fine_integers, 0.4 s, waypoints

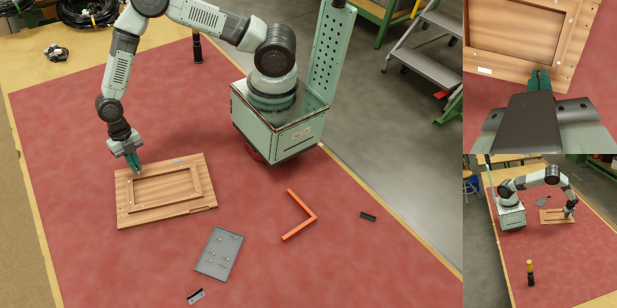R 468 -113 817, -3 30 -95, 99 12 0, 6. Camera 552 655 1690, -33 -57 -76, -86 51 -1
46773,-11304,81714,-19212,-21721,-3003,606

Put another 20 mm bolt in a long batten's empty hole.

46837,-11356,81385,-19169,-21649,-2973,0
